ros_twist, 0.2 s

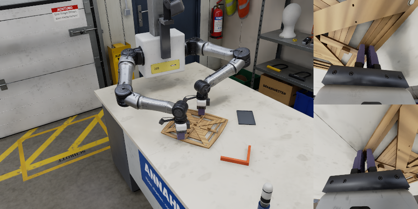R 612 -122 25, -1 0 -100, -96 28 1, 10. L 443 93 25, 0 0 -100, -86 52 0, 10. Base. Camera 1651 -568 896, -82 26 -51, 33 94 -6

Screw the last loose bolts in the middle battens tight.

right_twist: {linear: {x: 0.012, y: -0.005, z: 0.002}, angular: {x: -0.01, y: -0.02, z: 0.81}}
right_gripper: {position: 0.010}
left_twist: {linear: {x: 0.000, y: 0.002, z: -0.004}, angular: {x: 0.00, y: 0.00, z: 0.02}}
left_gripper: {position: 0.006}
cmd_vel: {linear: {x: 0.000, y: 0.000}, angular: {z: 0.00}}
